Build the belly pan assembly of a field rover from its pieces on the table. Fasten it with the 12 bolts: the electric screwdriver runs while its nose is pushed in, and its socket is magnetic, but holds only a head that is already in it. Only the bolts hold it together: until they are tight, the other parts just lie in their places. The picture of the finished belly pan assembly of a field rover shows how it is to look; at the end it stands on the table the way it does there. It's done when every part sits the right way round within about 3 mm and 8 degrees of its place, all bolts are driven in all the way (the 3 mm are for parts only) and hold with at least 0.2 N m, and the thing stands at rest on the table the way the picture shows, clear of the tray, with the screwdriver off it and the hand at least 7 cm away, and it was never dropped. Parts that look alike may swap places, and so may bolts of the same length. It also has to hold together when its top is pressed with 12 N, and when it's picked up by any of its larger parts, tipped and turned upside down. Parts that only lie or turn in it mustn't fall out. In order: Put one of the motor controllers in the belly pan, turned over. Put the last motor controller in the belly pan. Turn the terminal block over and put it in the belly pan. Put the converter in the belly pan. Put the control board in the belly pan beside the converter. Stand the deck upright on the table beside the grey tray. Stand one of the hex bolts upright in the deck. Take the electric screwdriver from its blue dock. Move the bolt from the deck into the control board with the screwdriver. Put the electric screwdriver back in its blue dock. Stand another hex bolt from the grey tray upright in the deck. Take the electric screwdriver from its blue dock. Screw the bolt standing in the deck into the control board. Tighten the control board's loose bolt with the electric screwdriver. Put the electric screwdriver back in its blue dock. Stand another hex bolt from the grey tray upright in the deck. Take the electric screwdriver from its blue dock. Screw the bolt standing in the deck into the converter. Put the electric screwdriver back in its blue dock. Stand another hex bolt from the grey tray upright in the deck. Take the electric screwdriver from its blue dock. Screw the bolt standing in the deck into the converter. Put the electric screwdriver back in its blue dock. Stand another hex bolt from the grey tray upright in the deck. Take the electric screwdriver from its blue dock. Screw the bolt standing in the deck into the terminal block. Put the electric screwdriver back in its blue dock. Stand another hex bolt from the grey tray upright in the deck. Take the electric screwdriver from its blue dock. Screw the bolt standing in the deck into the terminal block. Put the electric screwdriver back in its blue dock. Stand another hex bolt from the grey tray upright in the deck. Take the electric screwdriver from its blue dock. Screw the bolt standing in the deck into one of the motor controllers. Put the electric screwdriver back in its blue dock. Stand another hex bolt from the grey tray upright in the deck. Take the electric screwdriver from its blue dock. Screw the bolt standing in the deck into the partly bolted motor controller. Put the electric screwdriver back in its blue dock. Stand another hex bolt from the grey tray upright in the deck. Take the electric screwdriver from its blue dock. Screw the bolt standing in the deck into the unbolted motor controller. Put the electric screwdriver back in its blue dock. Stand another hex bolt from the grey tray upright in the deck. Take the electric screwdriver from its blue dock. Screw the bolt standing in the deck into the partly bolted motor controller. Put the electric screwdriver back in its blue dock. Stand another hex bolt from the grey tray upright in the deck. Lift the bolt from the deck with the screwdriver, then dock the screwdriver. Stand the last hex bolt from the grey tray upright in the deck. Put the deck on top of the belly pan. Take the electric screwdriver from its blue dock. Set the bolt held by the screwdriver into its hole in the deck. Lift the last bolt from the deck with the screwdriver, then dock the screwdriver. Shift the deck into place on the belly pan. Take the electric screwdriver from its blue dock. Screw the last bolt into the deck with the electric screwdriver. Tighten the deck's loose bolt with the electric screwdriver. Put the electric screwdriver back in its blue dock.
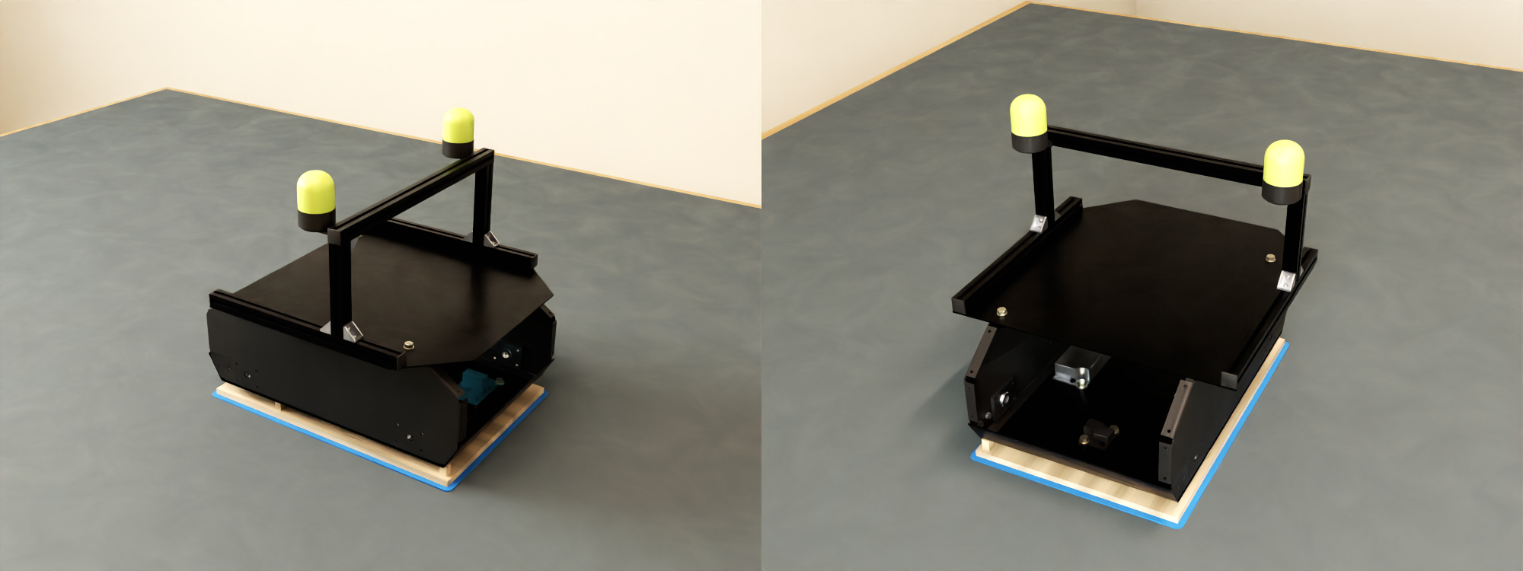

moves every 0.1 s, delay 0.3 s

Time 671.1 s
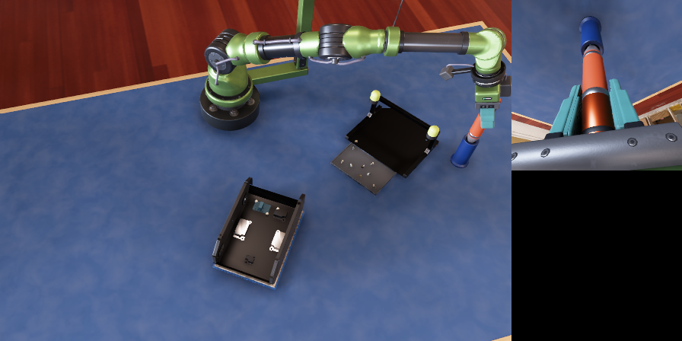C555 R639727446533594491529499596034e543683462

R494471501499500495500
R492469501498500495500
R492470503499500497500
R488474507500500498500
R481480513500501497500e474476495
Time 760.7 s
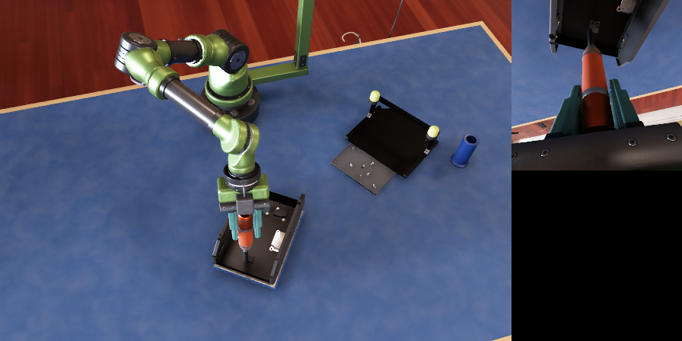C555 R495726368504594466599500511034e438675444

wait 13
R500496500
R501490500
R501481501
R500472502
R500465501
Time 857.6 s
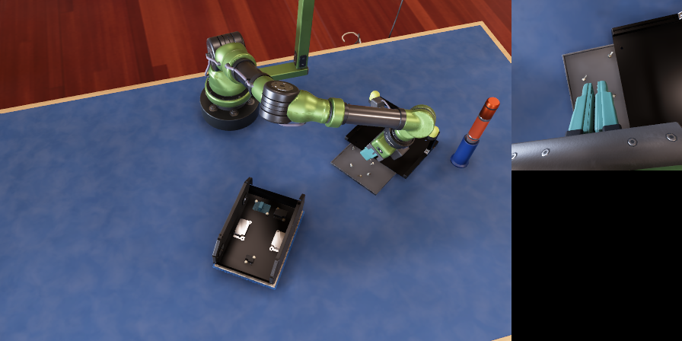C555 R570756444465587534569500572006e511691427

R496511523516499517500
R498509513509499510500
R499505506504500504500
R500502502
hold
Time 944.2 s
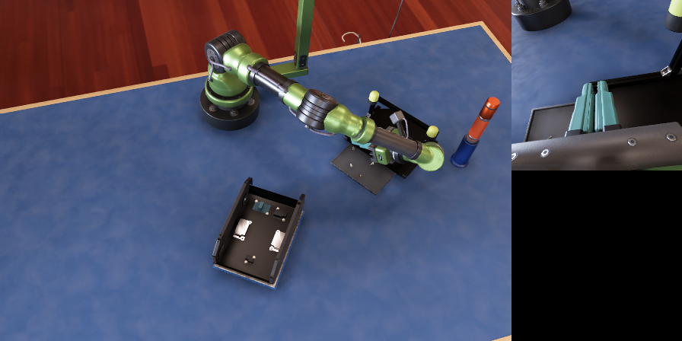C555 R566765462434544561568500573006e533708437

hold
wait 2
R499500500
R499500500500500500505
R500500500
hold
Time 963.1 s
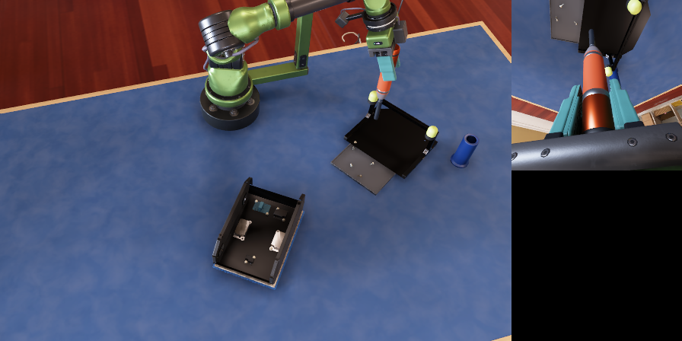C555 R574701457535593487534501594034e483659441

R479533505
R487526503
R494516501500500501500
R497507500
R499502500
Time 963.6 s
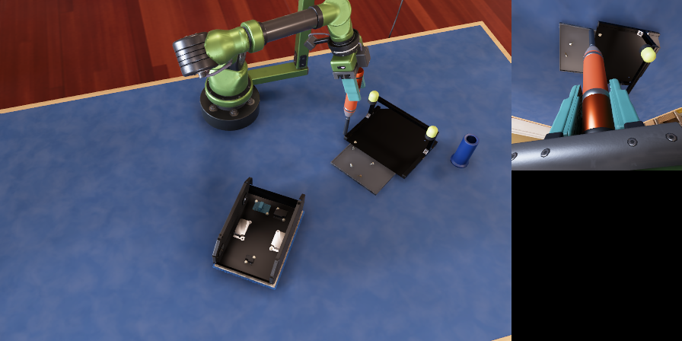C555 R560719459534593487535500594034e470667435

hold
hold
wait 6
R505501500
R511503501
R516504501e519500498
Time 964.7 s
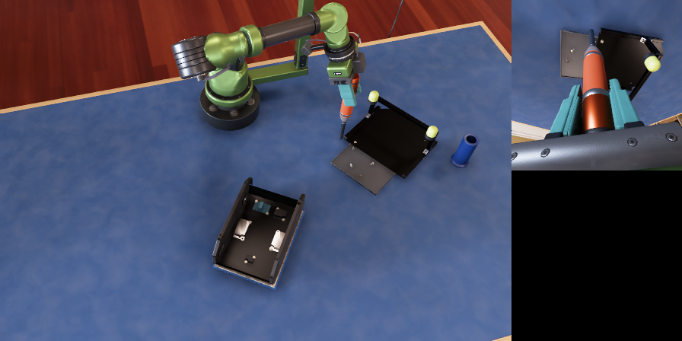C555 R559724459533594487535501594034e469668434

R519505501
R519506502
R517506501
R510505501
R503503501
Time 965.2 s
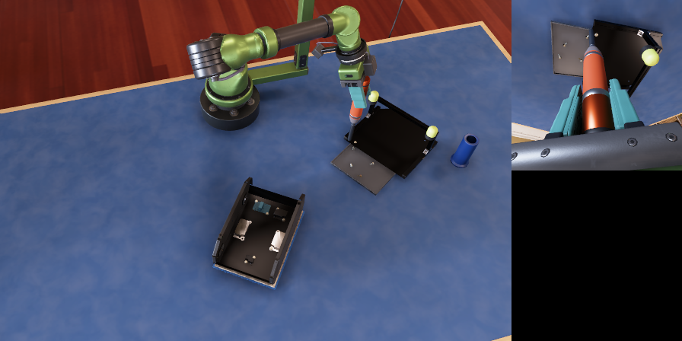C555 R565726460532594487535501594034e477667434

hold
R500500500
hold
hold
hold
hold
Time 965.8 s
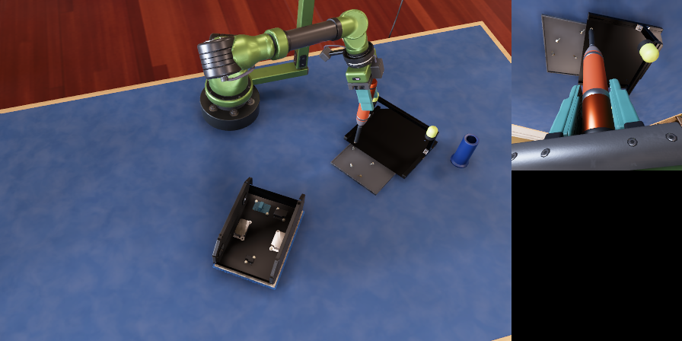C555 R570728460533594487535501594034e482667434

hold
R499500501
R498500501
R499501501
R500502500
R500502500
R499503500
R499504500
hold
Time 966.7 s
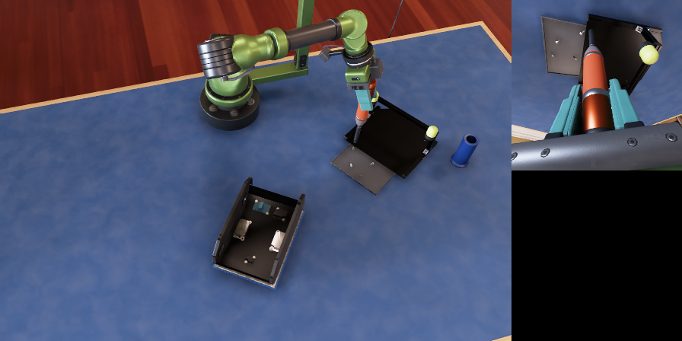C555 R570729461533594487535501594034e482667434

R500504499
hold
hold
hold
R500502500
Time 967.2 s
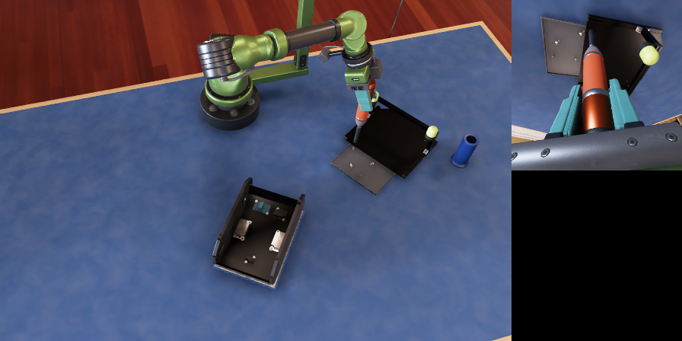C555 R570729461533594487535501594034e482667433

R500502501
R499502501
hold
R499503500
R499503499
hold
R499502498
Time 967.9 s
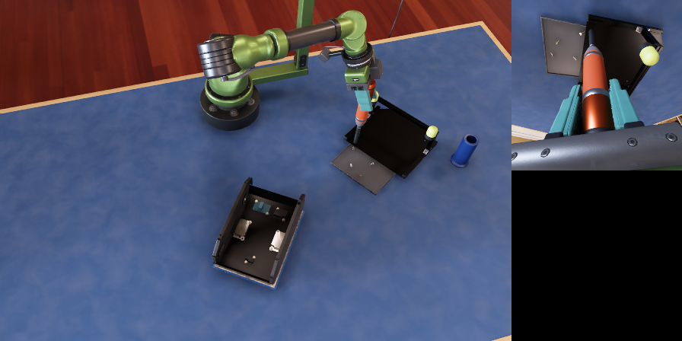C555 R570730461533593487535501594034e482667434

hold
hold
R499503500
R499502501
R499499501
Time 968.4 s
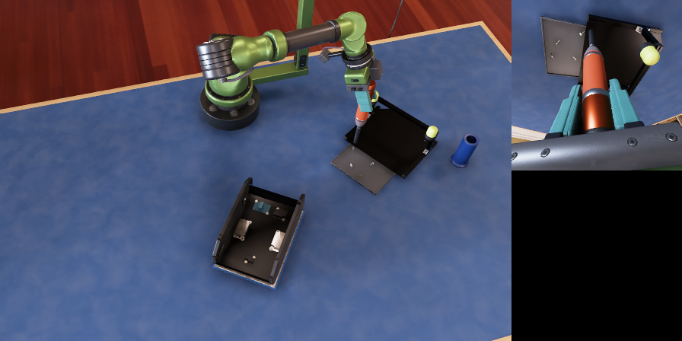C555 R570730460533594488535500594034e481668433

R499496500
R499493500
R498489500
R490488500e489500500
R481489499
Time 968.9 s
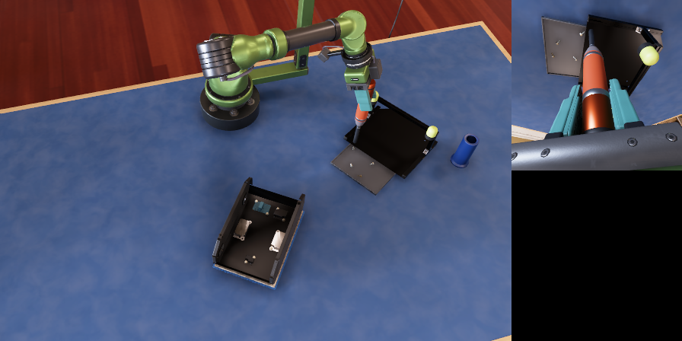C555 R569729461533594487535501594034e481667434

R475491500
R475493500
R485496500
hold
hold
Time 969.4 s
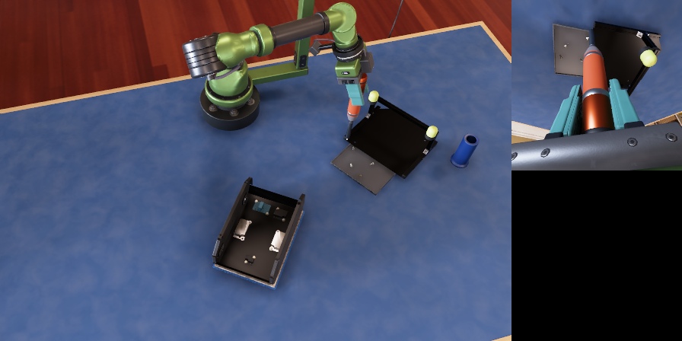C555 R562724461533594487535501594034e473667434

hold
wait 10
R500498500
R499494499
R499488496500501500500
R497480490500503500500
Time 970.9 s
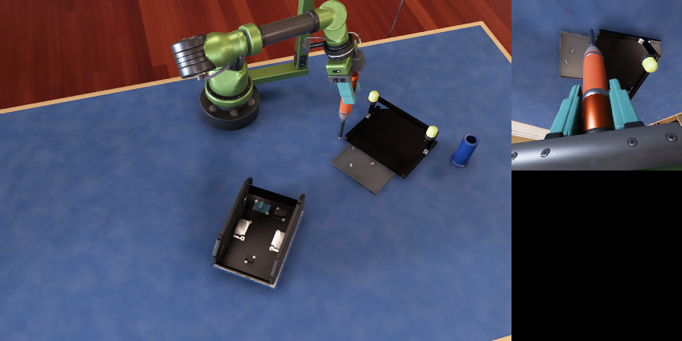C555 R558723461533594487535501594034e469668435

R494473482500506500500
R490470473500509500500e484496508
R488470467500511500500
R486473462500513500500
R484476460500514500500
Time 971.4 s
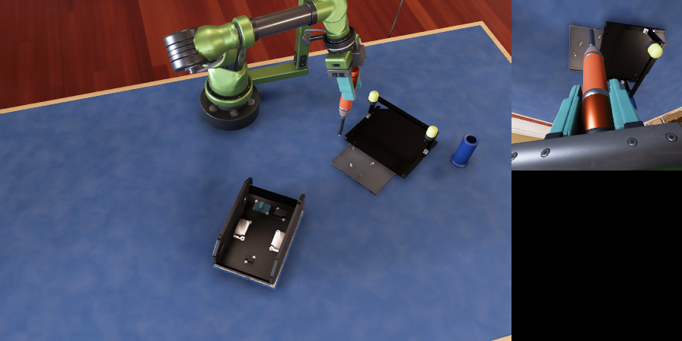C555 R557715456532594486540501592034e466666437

R482480460499514500500
R479483461499514500500e486498509
R478486461500515500500
R478488460500515500500
R476491459499515500500
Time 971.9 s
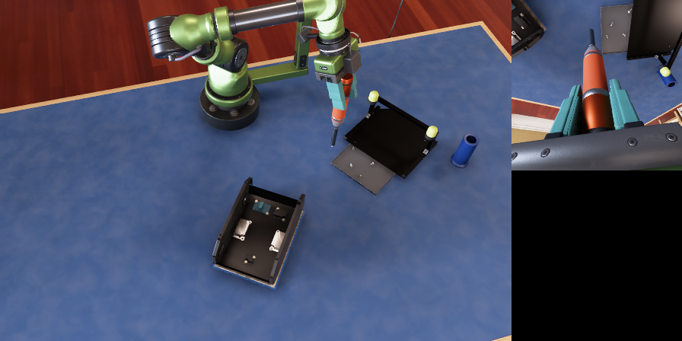C555 R547700433527594478563501578034e457663443

R473494459499515500500
R471498460500514500500
R471500462500514500500e491504502
R470504463500514500500e490510495
R470508465500514500500e489514492
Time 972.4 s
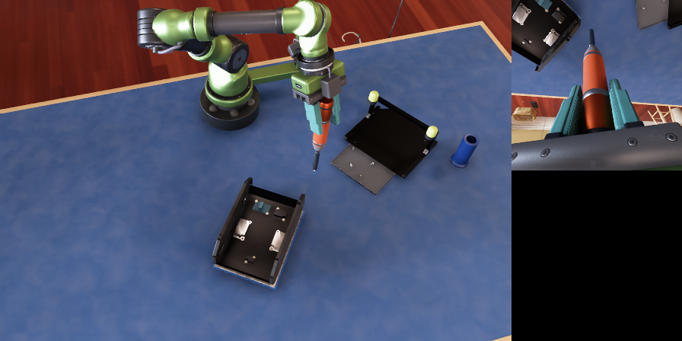C555 R533695411520594471582501557034e450662448

R473515470500513500500
R477520475499510500500
R483527483499507500500
R490532491500504500500e489516493
R496534497
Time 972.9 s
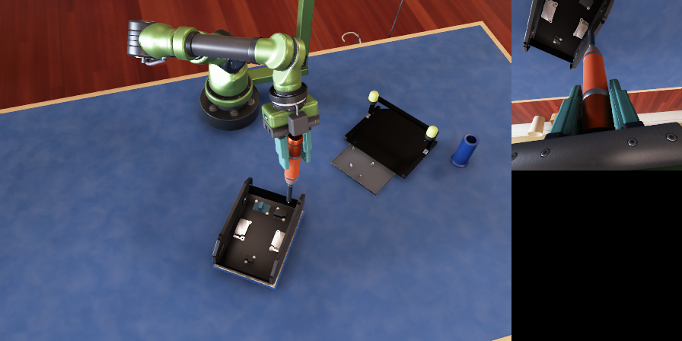C555 R519699394513594468593500537034e445667446

R499533499
R500525500
R500517500
R500508500
hold
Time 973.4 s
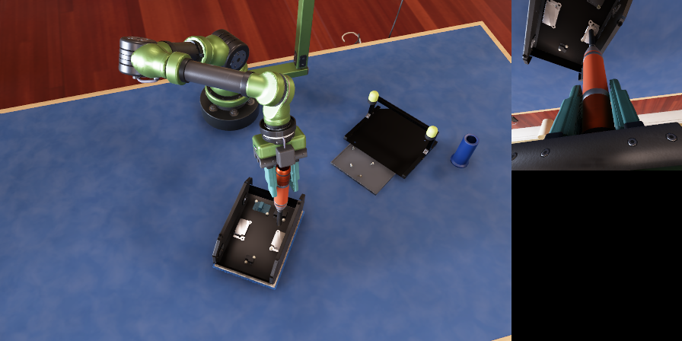C555 R514718388510593466595500530034e439675443

hold
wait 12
R500500501
R500503501e499505497
R500506501
R500507501
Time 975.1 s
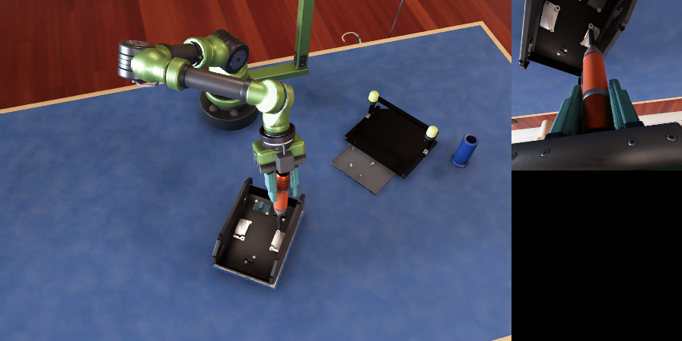C555 R514722388510594466595500530034e439677442

R500505501
R500503500
R500502500
R500502500
R500503500
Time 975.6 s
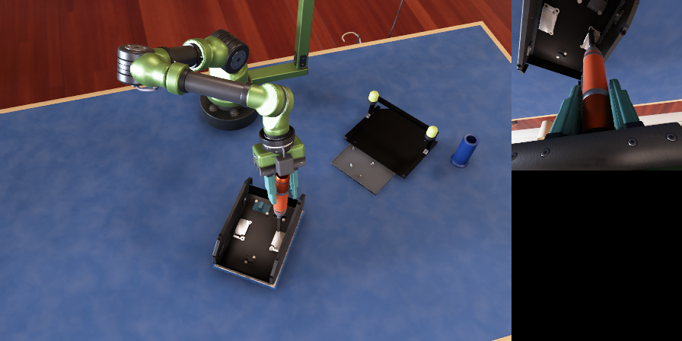C555 R514725389510594466595500530034e438679441

R500504500
hold
R500503500
hold
R499503500
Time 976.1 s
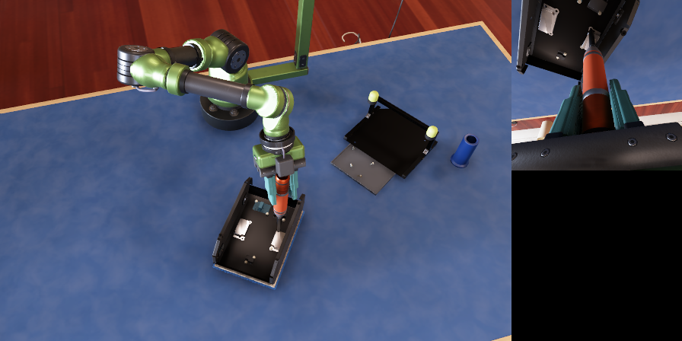C555 R514725389510593466595501530034e438679441

hold
hold
hold
hold
hold
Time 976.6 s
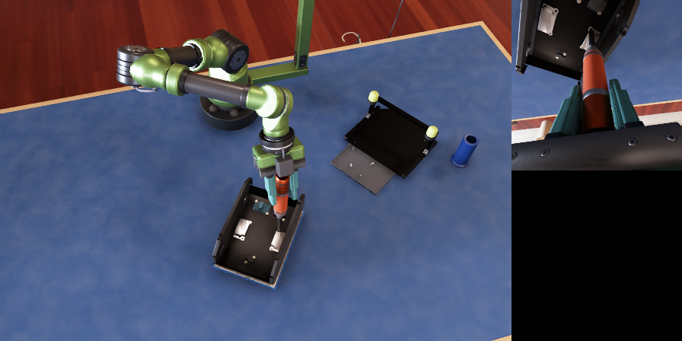C555 R514725389511593466595500530034e437679441

R499502501
R498502501
hold
hold
R500500498
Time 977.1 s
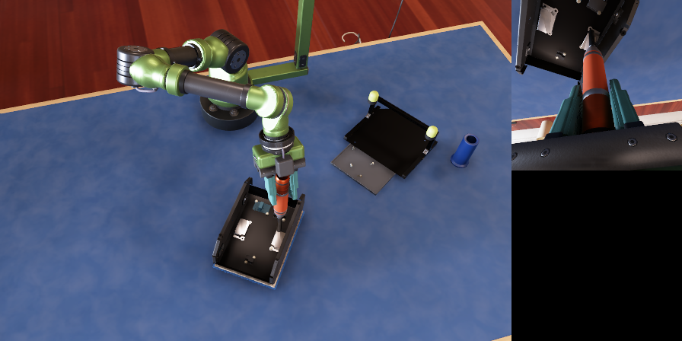C555 R514725389511593466595500530034e437680441

hold
R501499499
R501499500
R501499501
hold
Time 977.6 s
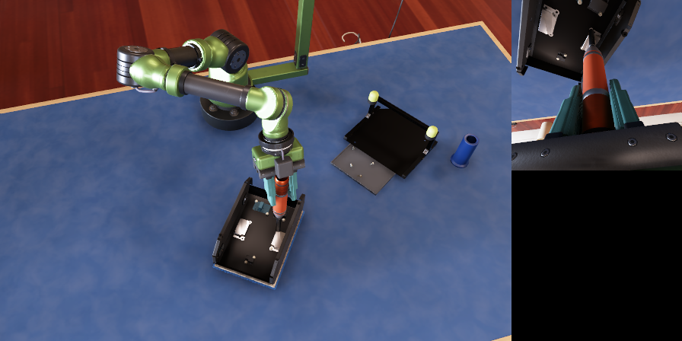C555 R513726389511594467595500530034e437680441

R500499501
R499499501
R499499501
R499499500
R499499500
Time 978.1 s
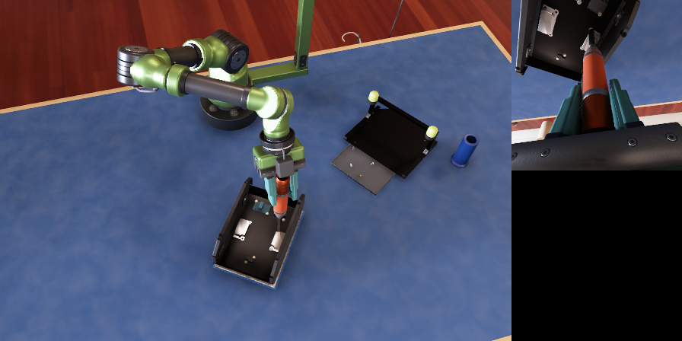C555 R514726389510594466595501530034e438679441

hold
hold
R500500499
R500500500
hold
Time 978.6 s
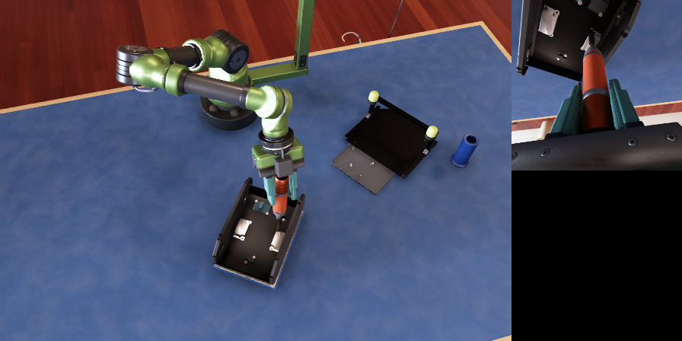C555 R513726389510594466595500530034e437680441

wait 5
R500500500
hold
R500500500
R500500500
R500500499
R500501499
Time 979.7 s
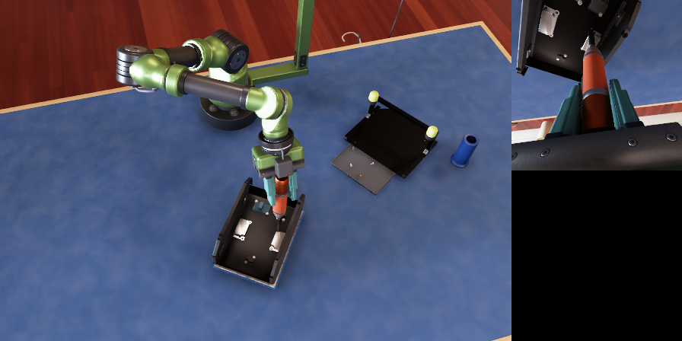C555 R513726389510594466595500530034e437680441

R500501499
R501501499
hold
R501501500
hold
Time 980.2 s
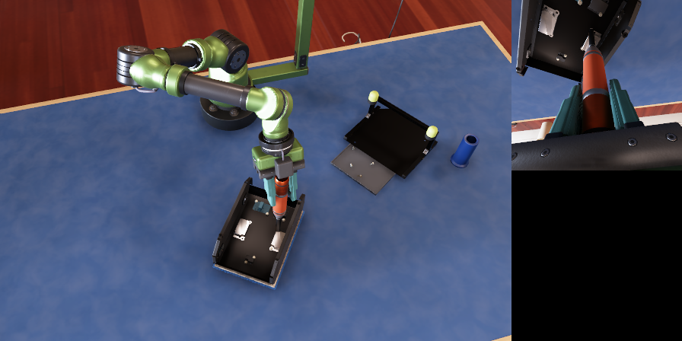C555 R513726389510594467595500530034e437680441

R500502501
hold
hold
hold
hold
hold
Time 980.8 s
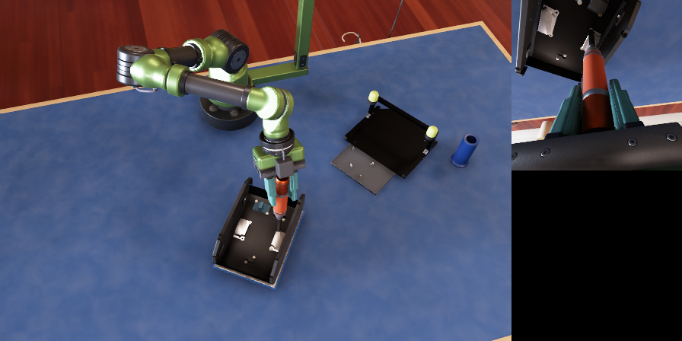C555 R514727389510594466595501530034e437679441

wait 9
R500503500
R500505500
R499505501
R499505500
hold
R499504499
hold
R500504499
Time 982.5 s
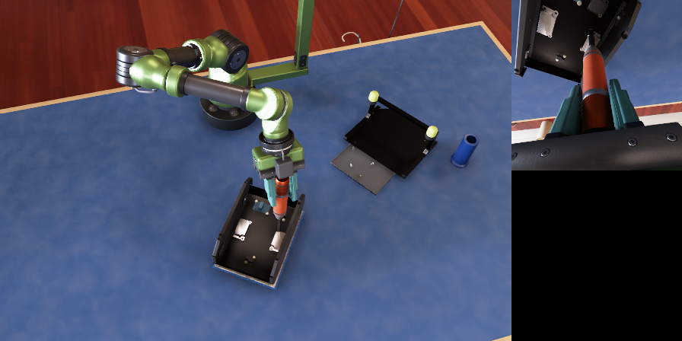C555 R514727389511593466595500531034e437680441

hold
hold
R500504500
hold
R499504500
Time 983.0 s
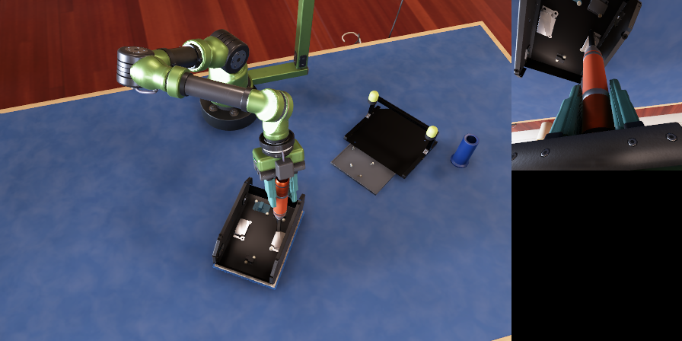C555 R514728389510594467595500530034e437680441

hold
hold
hold
hold
hold
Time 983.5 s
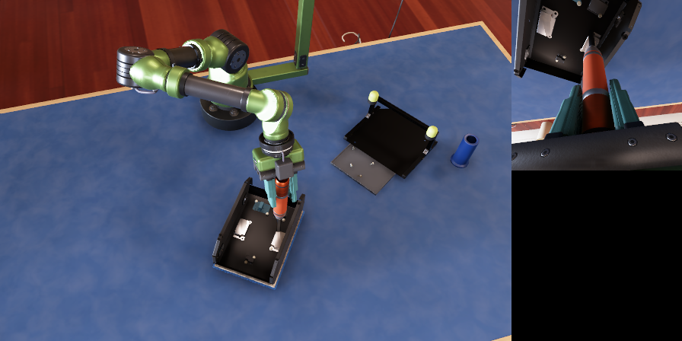C555 R514728389511594466595500530034e437680441

hold
hold
hold
hold
hold
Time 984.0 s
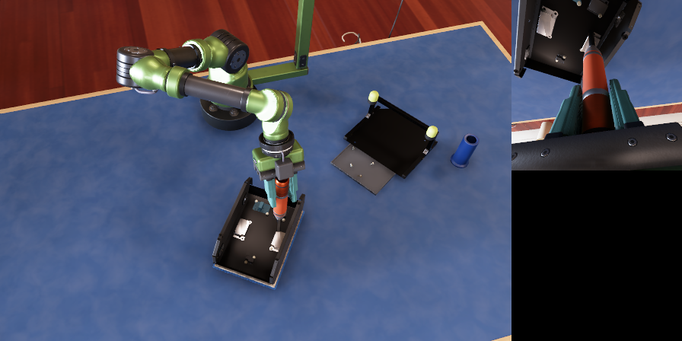C555 R514728389511594466595500530034e437680441

hold
hold
hold
hold
hold
